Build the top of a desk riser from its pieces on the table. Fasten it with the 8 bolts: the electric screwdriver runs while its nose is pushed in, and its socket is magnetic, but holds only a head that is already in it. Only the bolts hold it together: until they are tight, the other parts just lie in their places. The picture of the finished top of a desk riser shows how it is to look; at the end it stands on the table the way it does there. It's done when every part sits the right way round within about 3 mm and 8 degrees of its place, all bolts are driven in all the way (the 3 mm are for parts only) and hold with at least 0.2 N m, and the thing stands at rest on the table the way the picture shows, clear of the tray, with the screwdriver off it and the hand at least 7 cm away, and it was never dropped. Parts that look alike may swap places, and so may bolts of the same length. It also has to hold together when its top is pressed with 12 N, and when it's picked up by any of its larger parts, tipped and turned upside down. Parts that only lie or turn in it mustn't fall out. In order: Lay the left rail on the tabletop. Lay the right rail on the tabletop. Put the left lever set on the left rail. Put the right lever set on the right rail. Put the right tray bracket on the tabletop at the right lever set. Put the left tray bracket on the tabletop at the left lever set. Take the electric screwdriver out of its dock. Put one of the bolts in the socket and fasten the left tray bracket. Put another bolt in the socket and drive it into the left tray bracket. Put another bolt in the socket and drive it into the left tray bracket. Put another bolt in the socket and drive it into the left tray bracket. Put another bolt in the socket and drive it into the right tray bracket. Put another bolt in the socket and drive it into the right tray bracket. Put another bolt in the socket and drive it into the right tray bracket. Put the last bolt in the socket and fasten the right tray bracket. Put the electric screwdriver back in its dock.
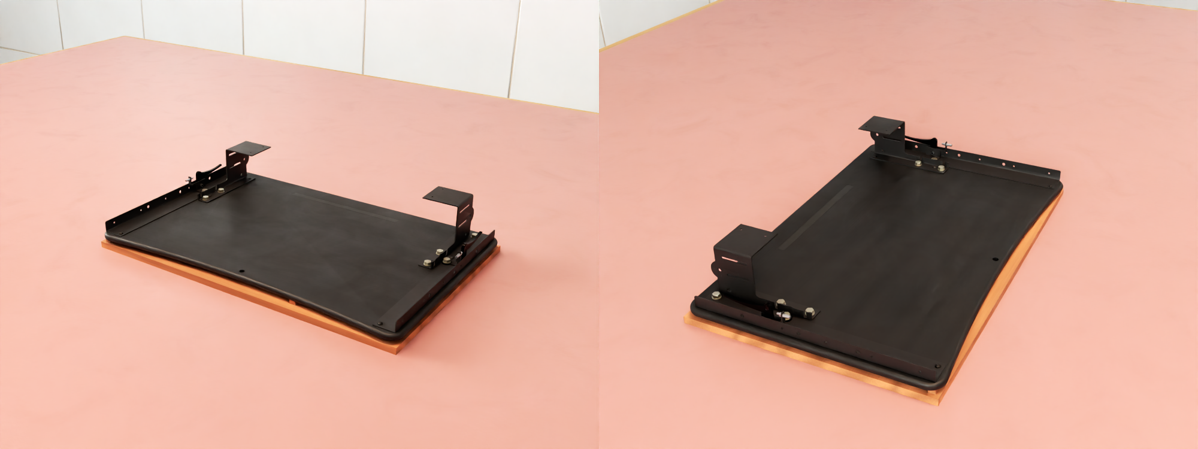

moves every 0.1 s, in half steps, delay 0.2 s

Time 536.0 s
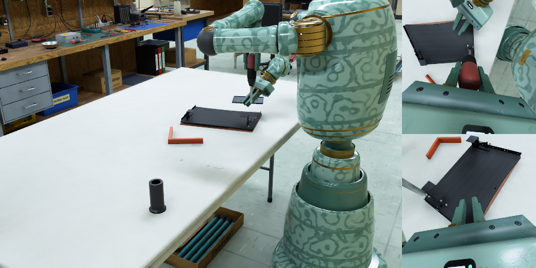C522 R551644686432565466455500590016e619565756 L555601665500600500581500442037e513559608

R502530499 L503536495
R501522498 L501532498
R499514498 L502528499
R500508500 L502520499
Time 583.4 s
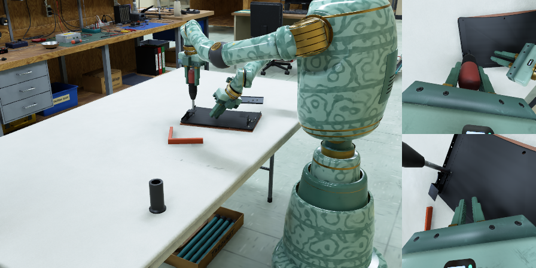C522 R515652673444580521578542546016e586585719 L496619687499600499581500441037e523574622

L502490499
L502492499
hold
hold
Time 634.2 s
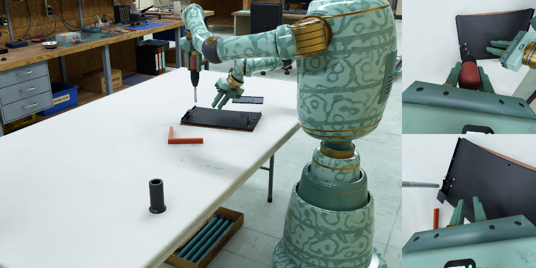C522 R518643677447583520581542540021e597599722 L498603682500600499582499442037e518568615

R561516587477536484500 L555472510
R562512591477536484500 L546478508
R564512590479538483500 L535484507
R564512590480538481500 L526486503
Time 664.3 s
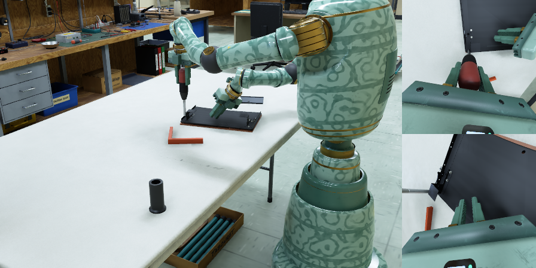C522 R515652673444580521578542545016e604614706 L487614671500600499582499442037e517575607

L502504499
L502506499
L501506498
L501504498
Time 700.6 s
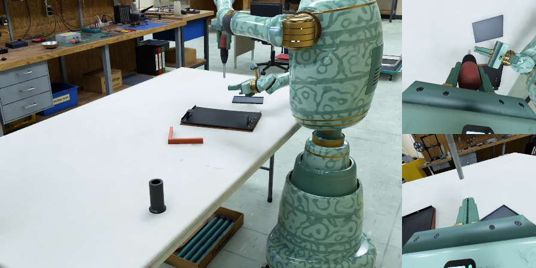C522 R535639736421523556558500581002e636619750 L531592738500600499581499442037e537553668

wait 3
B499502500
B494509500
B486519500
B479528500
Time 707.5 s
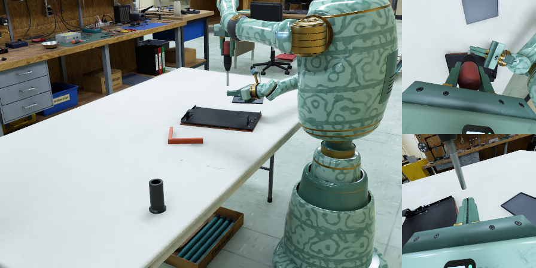C522 R533639714421522557558501581002e635618726 L534595714500600499581499442037e540555643

L502516499
L502512499
L502506499
L502502499
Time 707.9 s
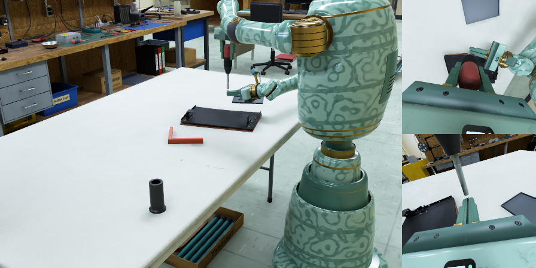C522 R533639714421523557558501581002e635618726 L534599714500600499582499442037e540557643

L502500499
R500498500 L501500498
hold
hold
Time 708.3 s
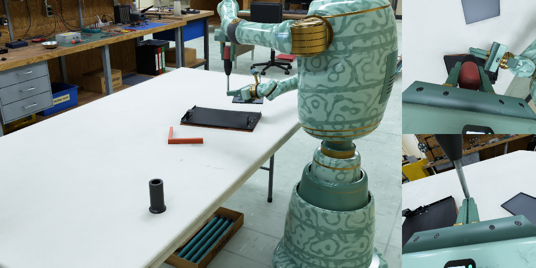C522 R533639714421523557558501581002e635618726 L534600714500600499581499442037e540558643

L502496499
hold
R502498499
L501498498500496500500
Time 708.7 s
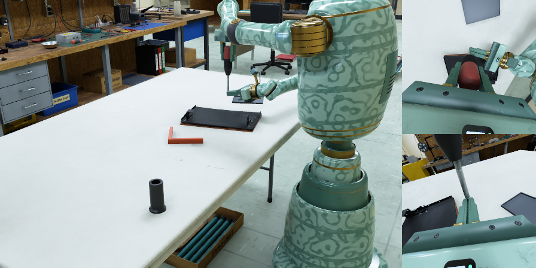C522 R533639714421523557558501581002e635618726 L534600714500600499582500442037e540558643

L499500498500476500500
L499500498500454500500
L501500498500444500500
L501500498500442500500
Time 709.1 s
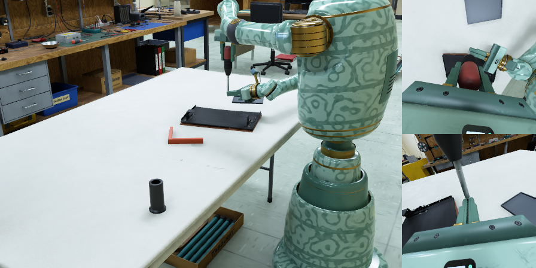C522 R533639714421523556558501581002e635618726 L534600714500600499588499452037e540558643

L501500498500442500500
L503500497500442500500
R500496500501502502500 L504500499500442500500
L504498499500442500500
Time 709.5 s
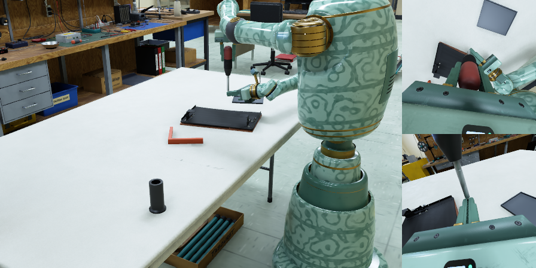C522 R533639714421523556558501581002e635618726 L534601714501600499599499489037e539557642

L504498499500442500500
R501498498 L502496499500442500500
L502496499500442500500
L502498499500442500500
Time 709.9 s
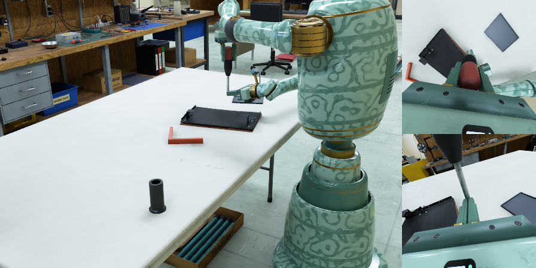C522 R533639715421522557559501581001e635618726 L534601714500600500595500531037e538556641

L502496499500444500500
R502498499 L499496498500446500500
L502496499500466500500
L502494499
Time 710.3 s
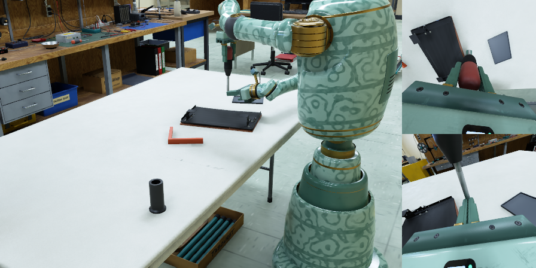C522 R533638714421522557559501581001e635618726 L534601714501600500569500572037e538554641

L502494499501498502500
hold
hold
hold
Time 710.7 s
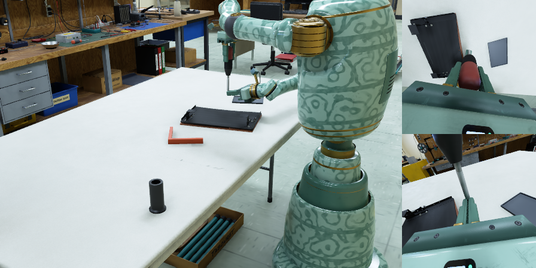C522 R533638714421522557559501581002e635618726 L534601714500600500561500579037e538553641

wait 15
R502500499500500500514
hold
hold
hold
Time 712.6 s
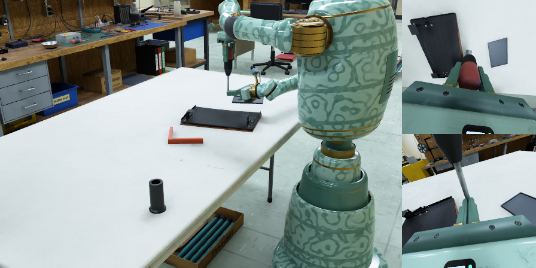C522 R533638714421522557559501581004e635618726 L534601714500600500562499579037e538553641

R501498498
R507498494 L502496499
R513496488499500498500 L502494499
R517494481496500499500 L502492499
R513494472491500498500 L497492497500504500500
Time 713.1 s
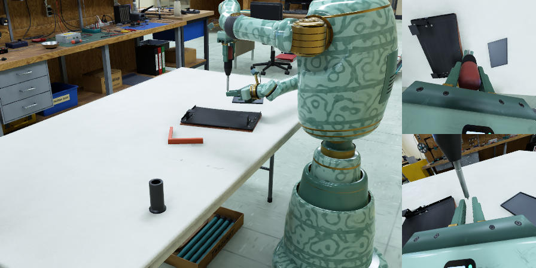C522 R533639714421522557559501581016e635618726 L534600714500600500562500579037e538553641

R504496464484500496500 L489492491500510500500
R495500458478502494500 L477494484500522500500
R480502451469504492500 L462494473500538500500
R471502446464504489500 L449496464500550500500
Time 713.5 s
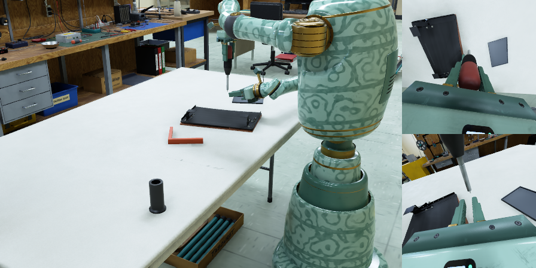C522 R536638708421528555559506581016e636620723 L533599713500600500564500577037e537552641

R466502443461504488500 L441496458500560500500
R466504445461506488500e456510446 L436498457500568500500
R465504447459508488500 L434496458500570500500
R465504449461508488500 L432498456498568501500
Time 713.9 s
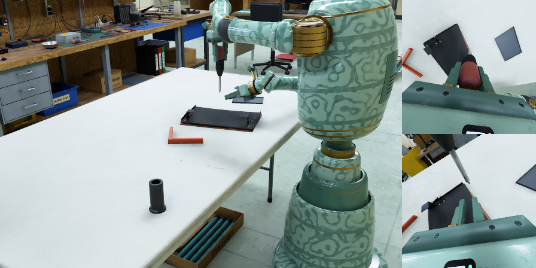C522 R531639699425544549561519577016e630624712 L525599708500600500584500555037e531555634

R467504447463510487500 L431498455499568502500
R467504447463510487500 L433498454500570500500
R469506448463510485500 L431500453500570500500
R473510456470510488500 L438502457500564500500
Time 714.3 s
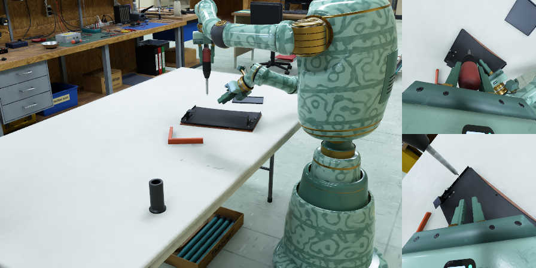C522 R523640686434565537569535563016e620625700 L509599698500600499600500500037e525558628

R479516462475508490500 L449508464501556502500
R486524471481506493500 L462514473501544502500
R493530481488504495500 L474522482500528500500
R498530492 L487530489500516500500
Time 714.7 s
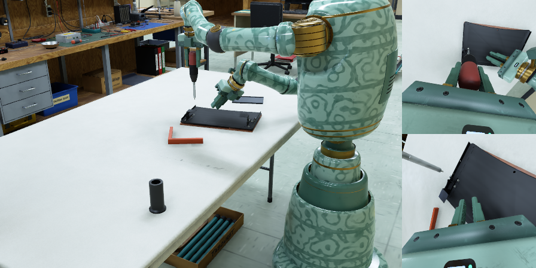C522 R516643676443578524577541549016e612623688 L496601688500600499589499454037e521561622

R499528498 L496532495
R502524499 L503532497
R502514499 L504530499
R502508499 L504528499
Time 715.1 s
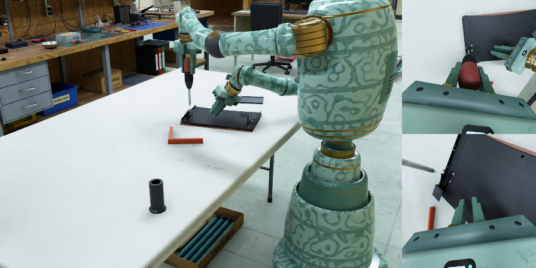C522 R515649673445581521579542545016e612622687 L492607685500600499581499442037e521565621

R502504499 L501516498
R502504499 L501508498
hold
hold
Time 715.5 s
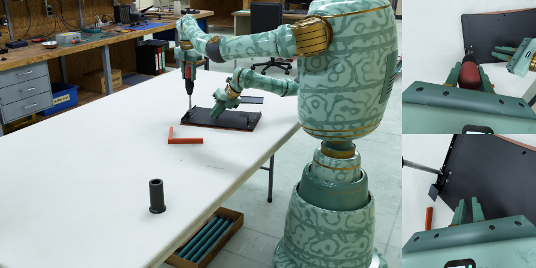C522 R515652673445581521579542545016e612622688 L492613685500600499581499442037e521569620

hold
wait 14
L500498500
L500500500
L500502500
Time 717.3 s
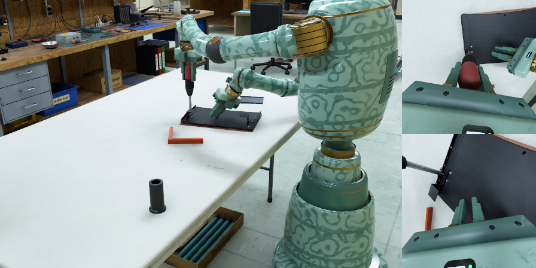C522 R515652673445580521579542545016e612622688 L492614685500600499581499442037e521569620

L499504498
L499506498
L500504500
L501502502
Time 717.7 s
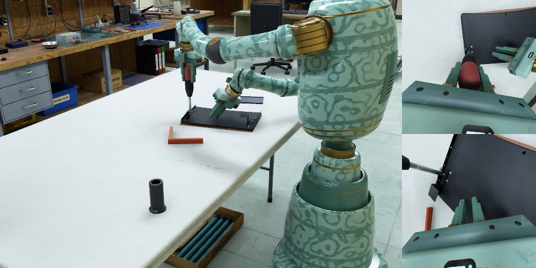C522 R515652673445580521579542545016e612622688 L492615685500600499581499442037e521570620

L500502500
L500502500
L500504500
L502504499
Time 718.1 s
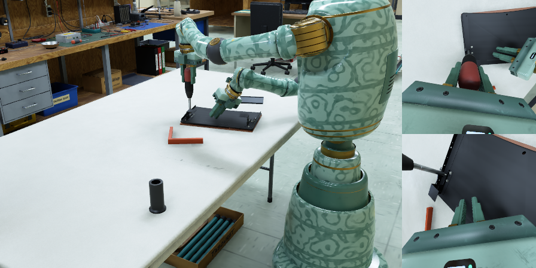C522 R515652673445580521579542545016e612622688 L492617685500600499581499442037e522571620

hold
hold
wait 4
L500500500
L500504500
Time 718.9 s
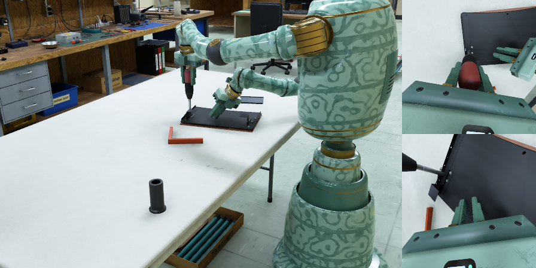C522 R515652673445580521579542545016e612622688 L492618685500600499581499442037e522571620

L502506499
L502510499
L500510500
L500510500
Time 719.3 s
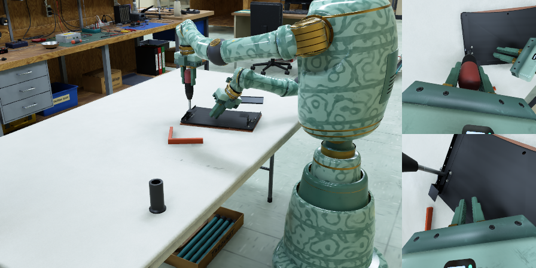C522 R515652673444580521578542545015e612622688 L492618685500600499581499442037e522571620

L500510500
L500510500
L500510500
L502512499
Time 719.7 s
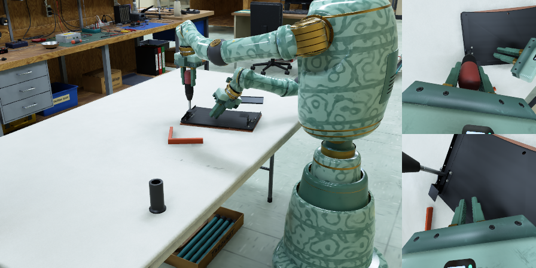C522 R515652673444580521578542545015e612622688 L492619685500600499581499442037e522572620

hold
hold
hold
hold
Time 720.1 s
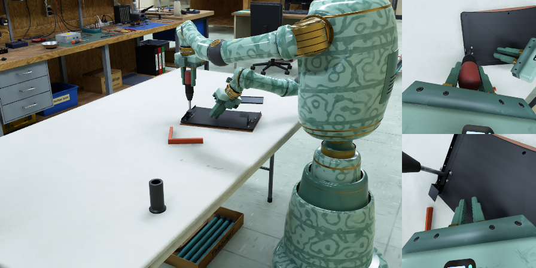C522 R515652673444580521578542545015e612622688 L492619685500600499581499442037e522572620

hold
hold
L500510500
hold
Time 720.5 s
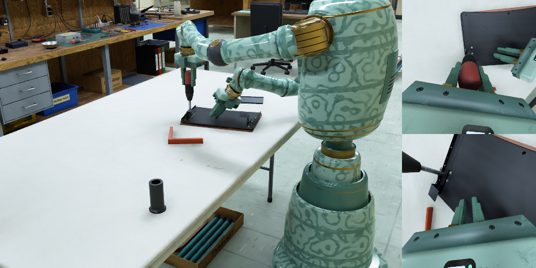C522 R515652673444580521578542545015e612622688 L492619685500600499581499442037e522572620

hold
hold
hold
hold
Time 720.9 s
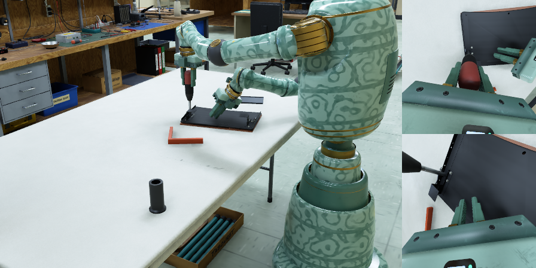C522 R515652673444580521578542545015e612622688 L492620685500600499581499442037e522572620

hold
hold
hold
hold
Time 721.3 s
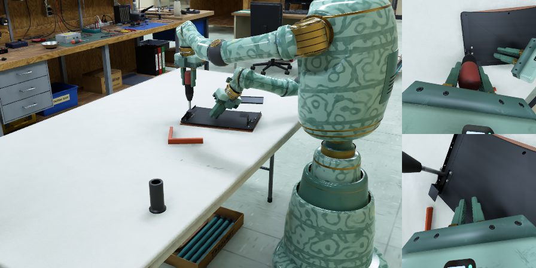C522 R515652673444580521578542545015e612622688 L492620685500600499581499442037e522572620

hold
hold
hold
hold
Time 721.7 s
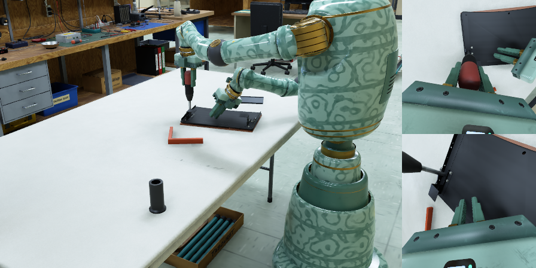C522 R515652673444580521578542545015e612622688 L492620685500600499581499442037e522572620

hold
hold
hold
hold
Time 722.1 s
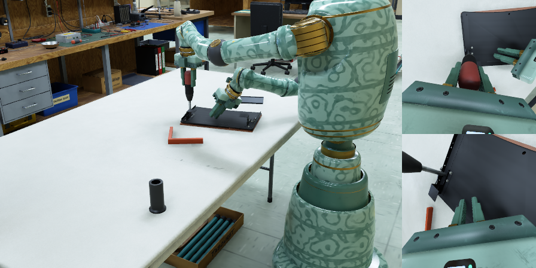C522 R515652673444580521578542545015e612622688 L492620685500600499582499443037e522572620

hold
hold
hold
hold
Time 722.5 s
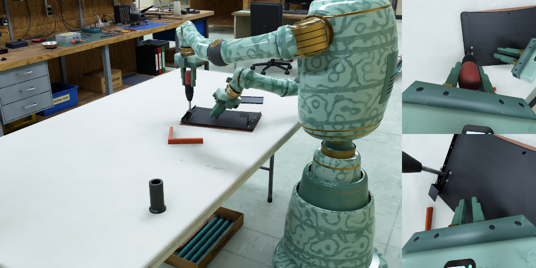C522 R515652673444580521578542545015e612622688 L492620685500600499581499442037e522572620

hold
hold
hold
hold
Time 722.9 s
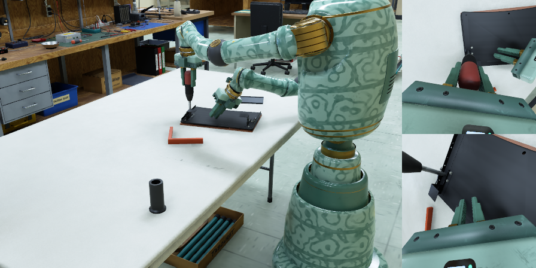C522 R515652673444580521578542545015e612622688 L492620685500600499581499442037e522572620

hold
hold
hold
hold
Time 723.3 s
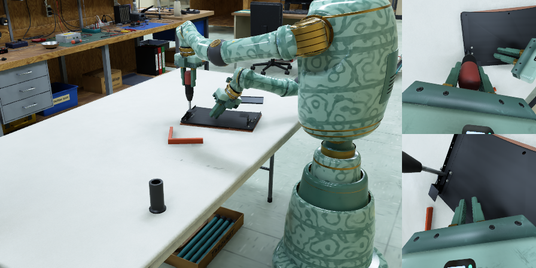C522 R515652673444580521578542545015e612622688 L492620685500600499581499442037e522572620

hold
hold
hold
hold
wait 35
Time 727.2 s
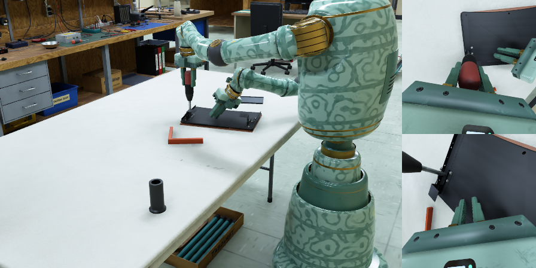C522 R515652673444580521578542545015e612622688 L492620685500600499581499442037e522572620

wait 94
L502502499
L502496499
L500490500
Re497496511 L500486500
Re485488537 L500486500
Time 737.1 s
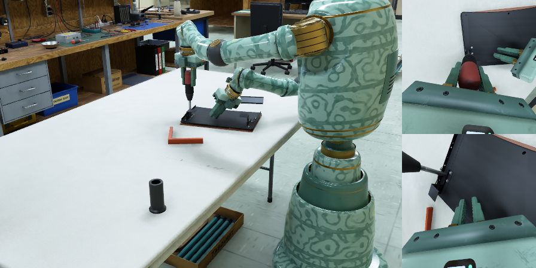C522 R515652673444580521578542545016e612622688 L492619685500600499581499442037e522572620

R501504498e475478561
Re469470569
Re467464567
Re464456564
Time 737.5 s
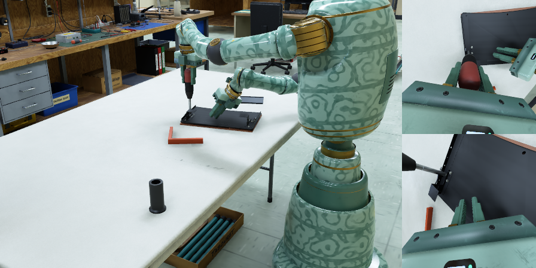C522 R515652673445580521579542545016e609620695 L492617685500600499581499442037e522571620

Re463450560
R502504499e466452549 L502492499
R502502499 L502478499
R502496499 L501464498
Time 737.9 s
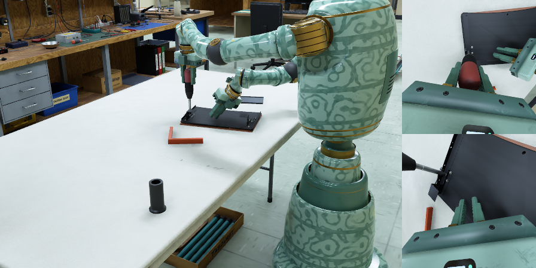C522 R515652673445581521579542545016e602611708 L492617685500600499581499442037e522571620

R502480499 L503456497
R501462504 L507452494500498500500
R501450512499500498500 L513454486500496500500
R501446525499500496500 L521460478500494500500
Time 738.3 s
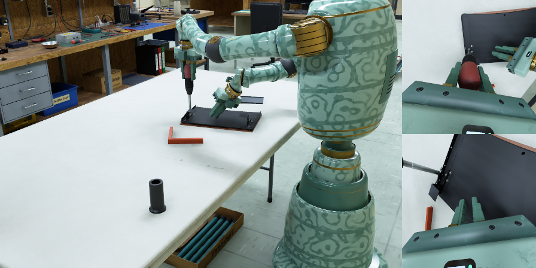C522 R515650673445581521579542545016e599608712 L492611685500600499581499442037e521568619

R500446546498500494500 L531466469500492500500
R502452566498500492500e501470548 L537474463499490498500
R502462582495500489500 L544478457499486498500
R503468593494500487500 L549482451499484498500
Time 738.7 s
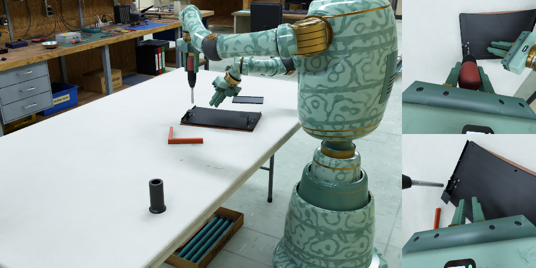C522 R515639679447582520580541545016e599605716 L496603681499600500584500446037e517566613

R506470596496500487500 L550482447498486499500
R508470595496500487500 L552482446498486499500
R514472596494500485500 L552482446499486498500
R521474592494500485500 L550482449499486498500
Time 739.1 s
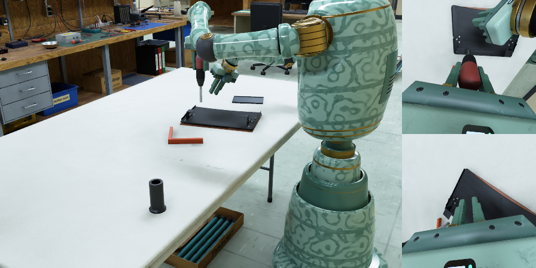C522 R516632698454587517583535544016e601598727 L505600671500600500589500454037e512563601

R529476591496500485500 L550482449499484498500
R537474589496500485500 L552482448499484498500e494482454
R550474584494500485500 L552482448499486498500
R562474574493502483500 L550482449498486499500
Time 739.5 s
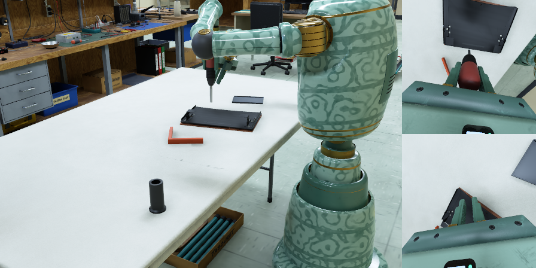C522 R520627718464592513586528543016e606591738 L516596660500600500593500464037e509558589

R574476565495502483500 L549482451498486499500
R584476556495500483500 L546482454499486498500
R591480545493500483500 L539484460500488500500
R595484536493500483500 L532488466500490500500
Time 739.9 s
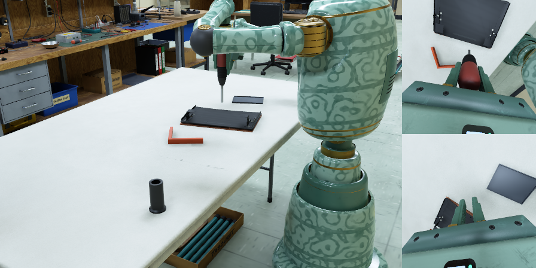C522 R533621734475596510589519541016e615585747 L526593649500600499597500474037e509553580

R599486529494500485500 L527490476
R600488522496500485500e573478525 L519492485499496498500
R601492520496500485500
R600494518494500485500
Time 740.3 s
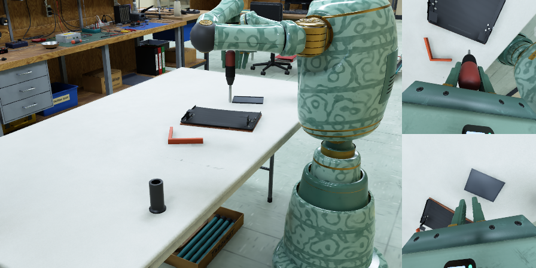C522 R553617743485599505590511541016e630579756 L533591642500600500598500481037e509550575

R595496513494500485500
R583498508496500487500
R562502506497500490500
R540502503
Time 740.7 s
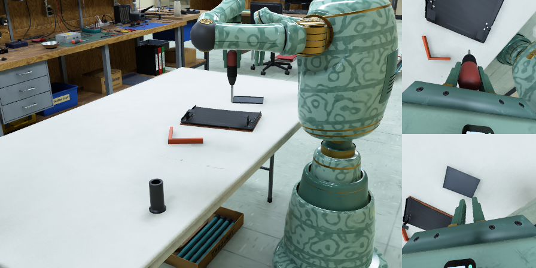C522 R572616746494600502591505541016e646574760 L534590642501600500598499482037e509549574

R521502500499500496500
hold
hold
hold
